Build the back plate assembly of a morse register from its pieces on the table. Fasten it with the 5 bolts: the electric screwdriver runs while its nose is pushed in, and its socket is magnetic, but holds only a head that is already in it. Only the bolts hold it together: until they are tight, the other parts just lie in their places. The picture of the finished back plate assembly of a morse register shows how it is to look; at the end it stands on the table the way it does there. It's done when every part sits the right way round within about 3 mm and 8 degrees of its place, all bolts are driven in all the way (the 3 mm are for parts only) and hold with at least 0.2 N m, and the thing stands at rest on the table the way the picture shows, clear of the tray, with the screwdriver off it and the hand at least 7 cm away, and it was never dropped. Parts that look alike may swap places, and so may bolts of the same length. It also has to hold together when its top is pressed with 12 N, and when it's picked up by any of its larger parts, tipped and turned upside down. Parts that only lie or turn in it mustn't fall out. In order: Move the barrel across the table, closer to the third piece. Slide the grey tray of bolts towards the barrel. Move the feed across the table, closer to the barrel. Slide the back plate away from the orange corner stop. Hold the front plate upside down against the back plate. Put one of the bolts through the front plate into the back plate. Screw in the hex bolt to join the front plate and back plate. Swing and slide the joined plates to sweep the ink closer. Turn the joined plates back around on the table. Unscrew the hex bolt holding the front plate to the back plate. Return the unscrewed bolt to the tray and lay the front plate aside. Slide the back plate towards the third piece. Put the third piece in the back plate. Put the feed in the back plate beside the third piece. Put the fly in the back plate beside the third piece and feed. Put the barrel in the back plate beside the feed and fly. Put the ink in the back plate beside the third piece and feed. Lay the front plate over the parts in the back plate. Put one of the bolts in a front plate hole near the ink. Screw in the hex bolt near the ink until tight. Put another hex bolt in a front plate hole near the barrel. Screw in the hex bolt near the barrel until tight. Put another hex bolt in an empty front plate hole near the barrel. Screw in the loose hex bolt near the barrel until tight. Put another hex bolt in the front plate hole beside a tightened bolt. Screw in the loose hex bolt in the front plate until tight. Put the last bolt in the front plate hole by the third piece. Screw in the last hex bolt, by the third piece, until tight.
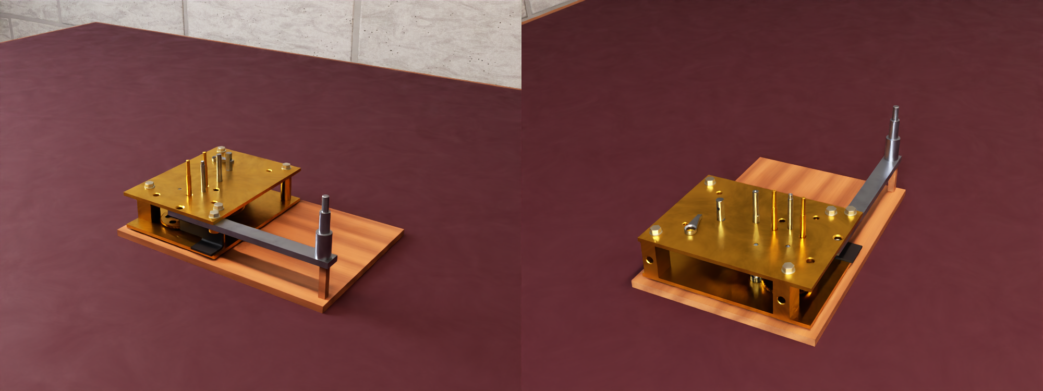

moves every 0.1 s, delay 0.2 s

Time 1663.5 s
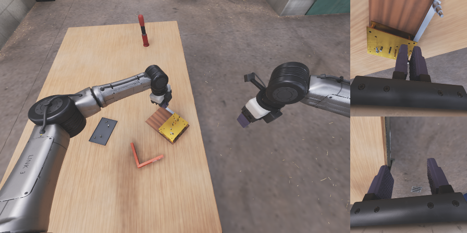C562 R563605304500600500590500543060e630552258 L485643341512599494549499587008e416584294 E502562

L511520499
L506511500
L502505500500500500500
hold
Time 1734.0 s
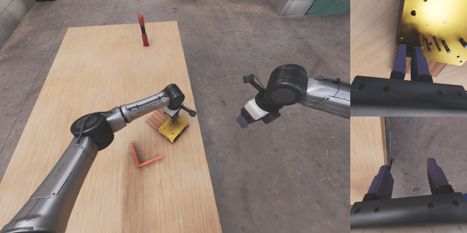C562 R563606304500600500590500543060e630553258 L496662339500600499448499415012e431603291 E502562

L500500500500480500505e499501500
hold
hold
L500500500501500500497
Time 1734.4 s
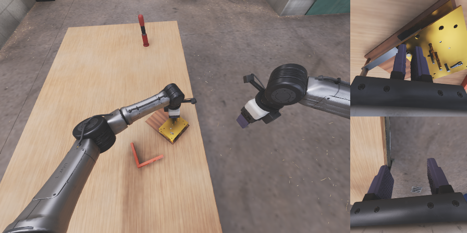C562 R563606304500600500590500543060e630553258 L496662339500600499506499400012e431606290 E502562

hold
L500500500500500500500
hold
L500500500500515500500
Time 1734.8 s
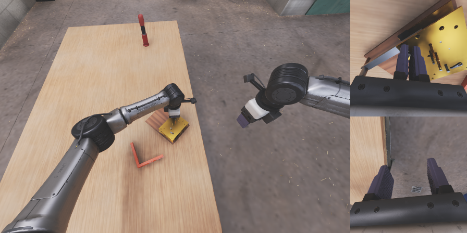C562 R563605304500600500590500543060e630553258 L496662339500600500507500400006e431605290 E502562

L500500500500539500500
L500500501500554500500
L500500501500558500500e500489504
L500500501500559500500
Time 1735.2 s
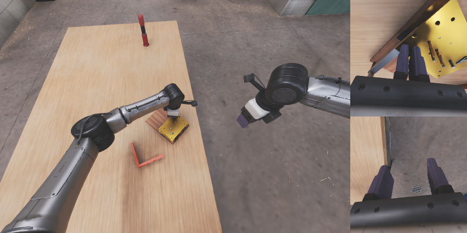C562 R563606304500600500590500543060e630553258 L496662339500600500481500402006e431604290 E502562

L500501500500559500500
L500501500500559500500e499492504
L500501501500559500500
L500501501500559500500
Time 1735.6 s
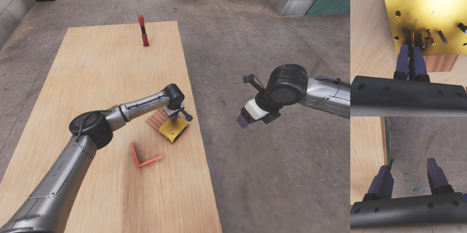C562 R563606304500600500590500543060e630553258 L496662338500600500413499451006e430601291 E502562

L500500501500559500500e501492503
L500500501500559500500
L500500501501559500500
L501500501501559500500e501493502
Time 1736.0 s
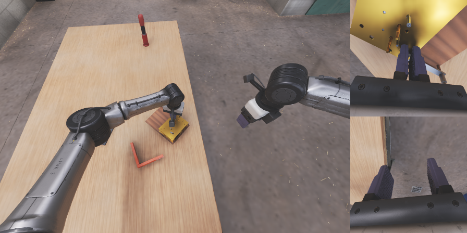C562 R563606304500600500590500543060e630553258 L496662338499600499407500536006e430597293 E502562

L501500501500559500500
L501500501500559500500
L501500501500559500500e500494502
L501500501500559500500
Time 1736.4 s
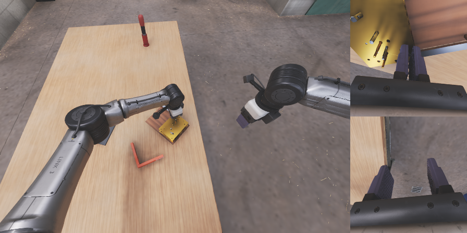C562 R563606304500600500590500543060e630553258 L496662338499600500467500595006e431595294 E502562

L500500501500559500500
L500500501500559499500e500494502
L500500500501559499500
L500500500501559500500
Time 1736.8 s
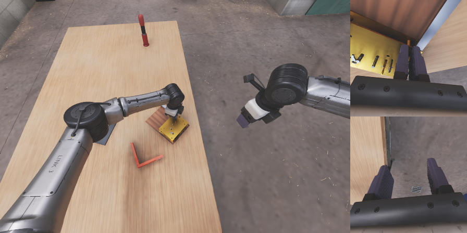C562 R563606304500600500590500543060e630553258 L495662338500600500552500586006e431593295 E502562

L500500500500559500500
L501499500500559500500e502494501
L501499500500559500506
L501499500500544500500
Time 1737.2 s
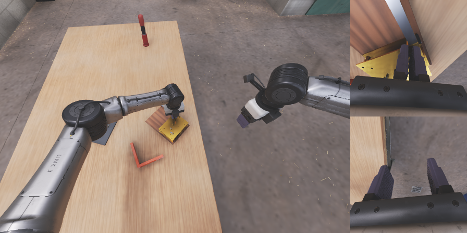C562 R563606304500600500590500543060e630553258 L495662338500600500599500516006e431591295 E502562

L500499500500520500500
hold
hold
hold
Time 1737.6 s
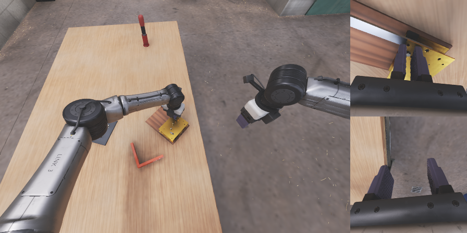C562 R563606304500600500590500543060e630553258 L496662338500600500590500456012e431590295 E502562

hold
hold
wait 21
L500501500500485500500
L500501500500462500500e500501500
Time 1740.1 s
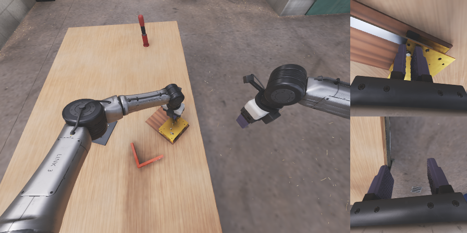C562 R563606304500600500590500543060e630553258 L495662338500600500590500456012e431590295 E502562

L500501500501446500500
L500500500501442500500
L500500500500441500500e500504499
L501500500500441500500
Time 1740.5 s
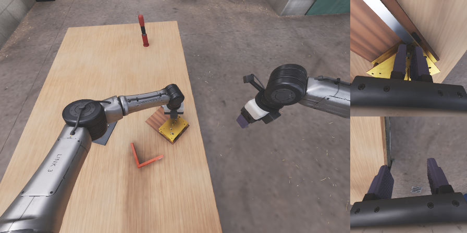C562 R563606304500600500590500543060e630553258 L495662338500600501599500513012e431591295 E502562

L501500500500441500500
L500500500500441500500e500504499
L500500500500441500500
L500500501500441500500
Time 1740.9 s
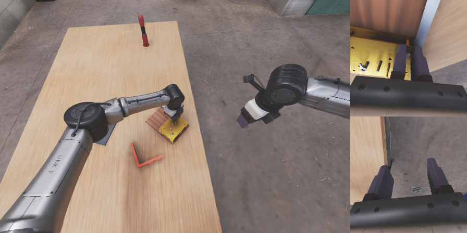C562 R563606304500600500590500543060e630553258 L496662338500600501554500584012e431593294 E502562

L500501500500441500500e500505499
L500501500500441500500
L500499500500441500500
L499500500500441500500e499505498
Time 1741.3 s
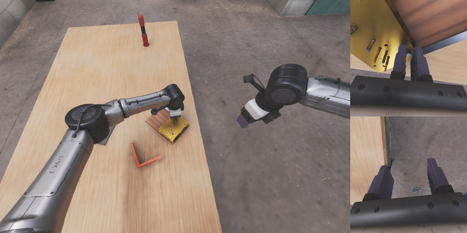C562 R563606304500600500590500543060e630553258 L496662338499600500470499595012e431595294 E502562

L500500500500441500500
L500501500500441500500
L500501499500442500500
L500500500500442500500e499505498
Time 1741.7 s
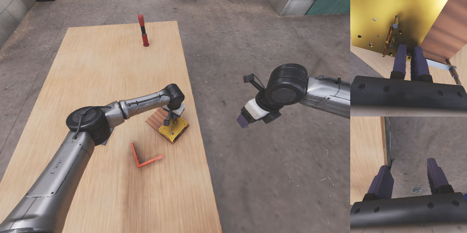C562 R563606304500600500590500543060e630553258 L496662338499600500408499538012e431597293 E502562

L500500500500441500500
L500500501500441500500
L500500500500441500500
L500500500500441500500e500506497
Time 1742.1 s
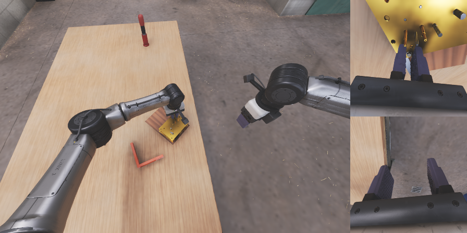C562 R563606304500600500590500543060e630553258 L496662338499600499411499454012e431600292 E502562

L500500500501441500500
L500500500500441500497
L500501499500456500505
L500501499500480500500
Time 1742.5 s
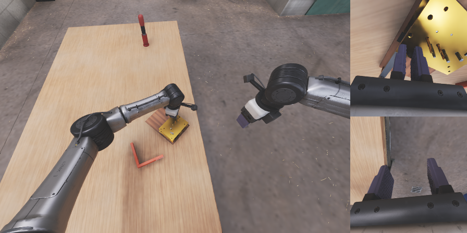C562 R563606304500600500590500543060e630553258 L496662339500600500478500402012e431603290 E502562

L500500500500496500505
L500500501500500500505
hold
hold
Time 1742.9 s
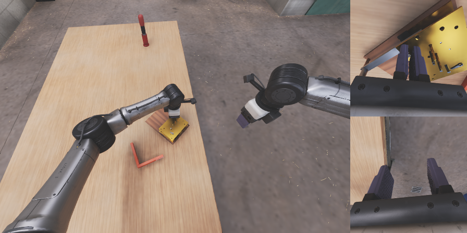C562 R563606304500600500590500543060e630553258 L496662339500600499506499400006e431606289 E502562

L500500500500515500500e499494502
L500500501500539500500
L501500501500554500500
L501500501500558500500
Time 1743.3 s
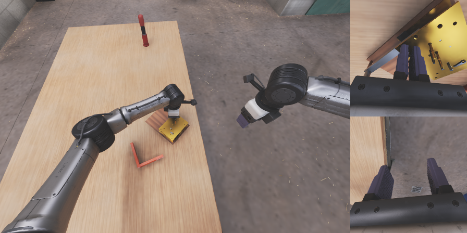C562 R563606304500600500590500543060e630553258 L496663339500600499490499400006e431605290 E502562

L500500501500559500500e499490504
L500499501500559500500
L500499501501559500500
L500499501501559500500e499491504
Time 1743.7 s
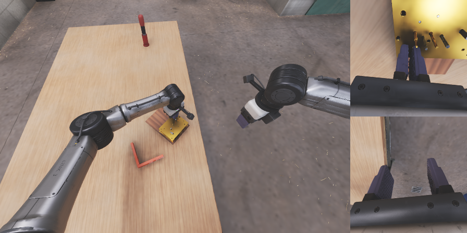C562 R563606304500600500590500543060e630553258 L496663338499600499418499442006e431602291 E502562

L501499501500559500500
L501499501500559500500
L501499501500559499500
L501499501500559499500e500491503
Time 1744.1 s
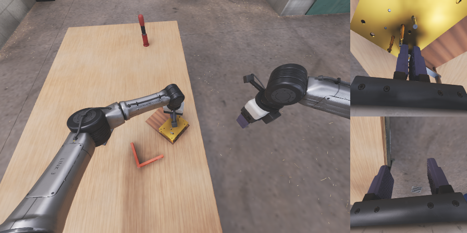C562 R563606304500600500590500543060e630553258 L496662338499600500403499526006e431598293 E502562

L501499501500559500500
L501499501501559500500
L501499501501559500500
L501499501500559500500e501493502
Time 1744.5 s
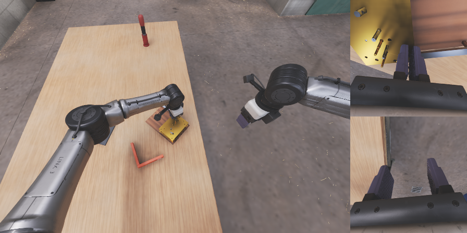C562 R563606304500600500590500543060e630553258 L496663337499600500457500590006e431596294 E502562

L501499501500559500500
L501499501500559500500
L501499501500559499500e500494502
L501499501500559500500
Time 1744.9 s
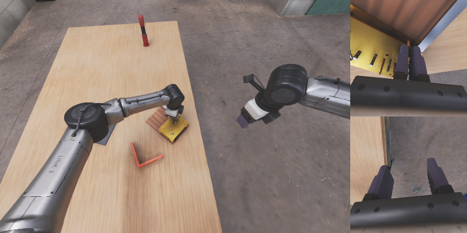C562 R563606304500600500590500543060e630553258 L495663338499600501542500591006e431593294 E502562

L500499501500559500500
L500499501500559500500
L500499501500559499500e500494502
L501499500500558500514
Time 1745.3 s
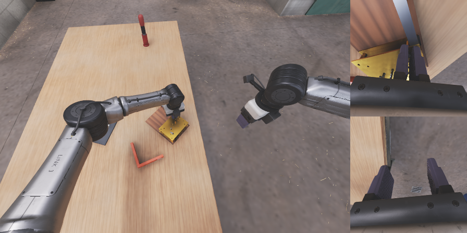C562 R563606304500600500590500543060e630553258 L495663338500600500597500526006e431592295 E502562

L501499500501543500506
L501499500501520500500
L500499500500505500500
hold
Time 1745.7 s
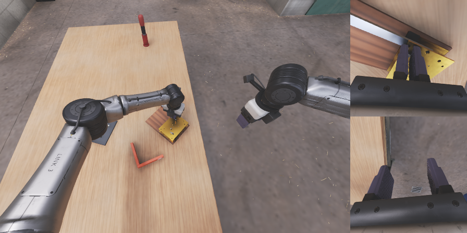C562 R563606304500600500590500543060e630553258 L496662339500600500590500457011e432590296 E502562

hold
L500501500
hold
hold
hold
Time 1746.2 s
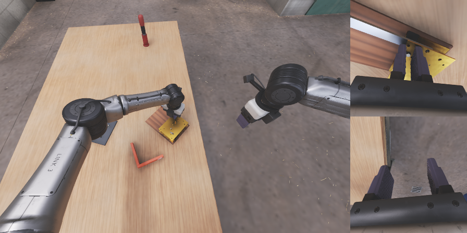C562 R563606304500600500590500543060e630553258 L495662339500600500590500456012e431590296 E502562

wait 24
L500500500500485500500
L500500500500462500500
L500500500500446500500e498502499
L499500500500442500500
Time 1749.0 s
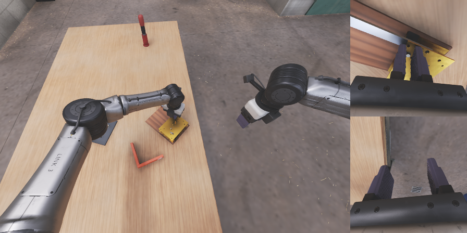C562 R563606304500600500590500543060e630553258 L496662339500600500593500464012e431590295 E502562

L499500500500441500500
L500500500500441500500e499503499
L501501499500441500500
L500500500500441500500
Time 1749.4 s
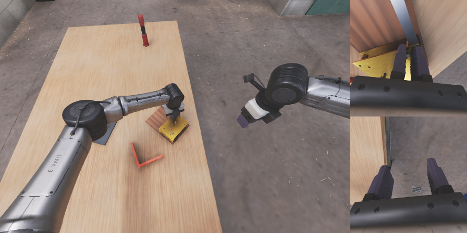C562 R563606304500600500590500543060e630553258 L495662338500600500590500544012e431592295 E502562

L499500500500441500500e499504498
L499500500500441500500
L500500500500441500500
L500501500500441500500e500505499
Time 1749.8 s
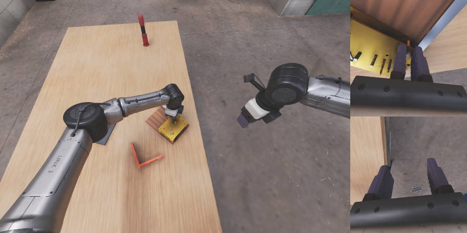C562 R563606304500600500590500543060e630553258 L495662338500600500524500597012e430593294 E502562

L500499500500441500500
L500499500500442500500
L500500500500442500500
L500501500500441500500e501505498
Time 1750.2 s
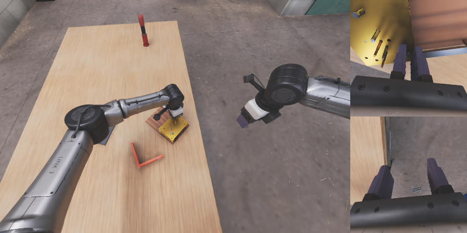C562 R563606304500600500590500543060e630553258 L496662338500600500441499581012e430596294 E502562

L500500500500441500500
L500500500500441500500
L500500500500441500500e500507498
L500500500500441500500
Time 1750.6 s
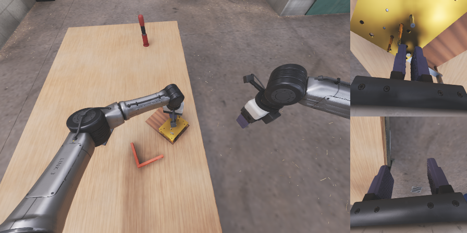C562 R563606304500600500590500543060e630553258 L496663338499600500400499507012e430599293 E502562

L501499500500441500500
L500500500500441500500e501507497
L500500500500441500500
L500500500500442500497
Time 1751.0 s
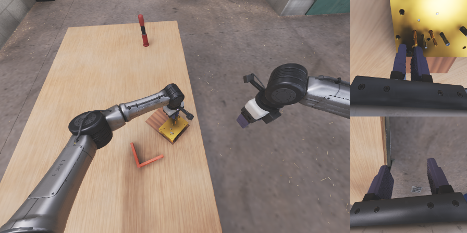C562 R563606304500600500590500543060e630553258 L496662339500600499430499428012e431602291 E502562

L501501499500457500505
L501500500500479500500
L500500500
L500500500500500500505
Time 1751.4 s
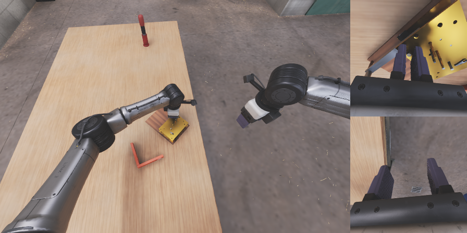C562 R563606304500600500590500543060e630553258 L496662339500600499502499400012e431606290 E502562

L500500500501501500505
hold
L500500500500500500500
L500500500500500500505
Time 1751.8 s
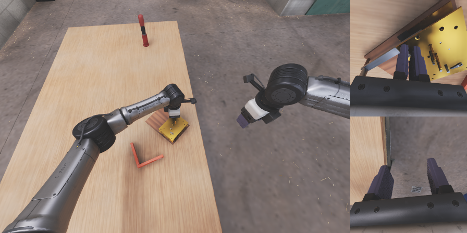C562 R563606304500600500590500543060e630553258 L496662339500600500506500400006e431606289 E502562

L500500500500515500500e499494502
L500500501500539500500
L499500501500554500500
L499500501500558500500
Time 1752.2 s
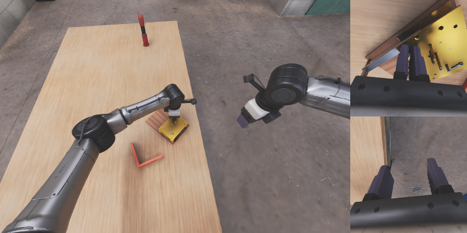C562 R563606304500600500590500543060e630553258 L496662339500600500498500400006e431605290 E502562

L499500501500559500500e499490505
L500500501500559500500
L500500501500558500500
L500500501501559500500
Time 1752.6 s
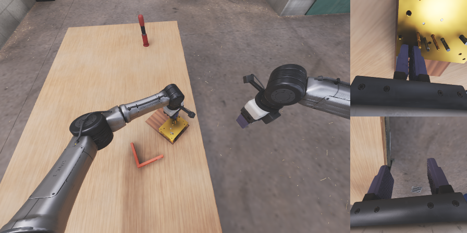C562 R563606304500600500590500543060e630553258 L496662338500600499425499434006e430602291 E502562

L500500502501559500500e500491504
L500500502500559500500
L500500501500559500500
L500500501501559500500e500492502
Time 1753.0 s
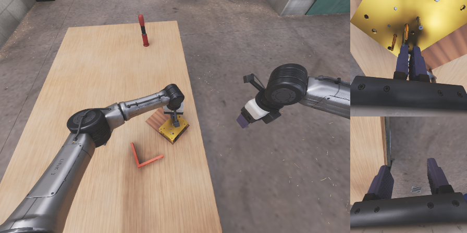C562 R563606304500600500590500543060e630553258 L496662338499600500401499515006e430598293 E502562

L500500501501559500500
L501500501500559500500
L501500501500559500500
L501499501500559500500e501493503
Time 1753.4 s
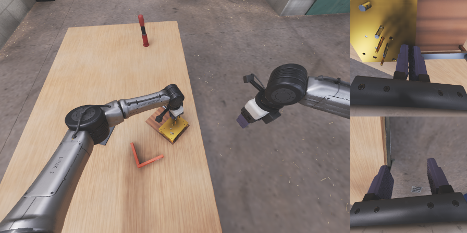C562 R563606304500600500590500543060e630553258 L496663338499600500448499585006e430596294 E502562

L501499500500559500500
L501500500500559500500
L501500500500559500500e500494501
L501500500500559499500
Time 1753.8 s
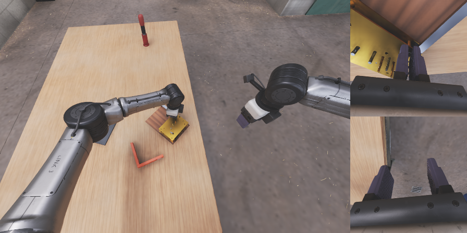C562 R563606304500600500590500543060e630553258 L496662338499600500532500595006e431593295 E502562

L501500500500558499500
L500500500500558500500e501495501
L500500500501559500500
L500500500500559500515
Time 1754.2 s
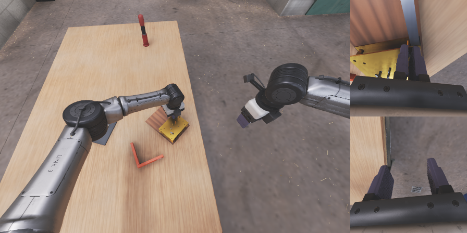C562 R563606304500600500590500543060e630553258 L495662338500600500593500537006e431591295 E502562

L500500500500544500506
L500500500500521500500
hold
hold
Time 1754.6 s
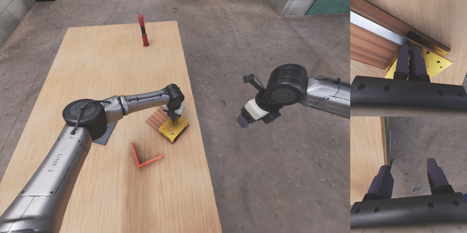C562 R563606304500600500590500543060e630553258 L495663338500600500591500460008e431590295 E502562

L500500500500499500496
hold
hold
hold
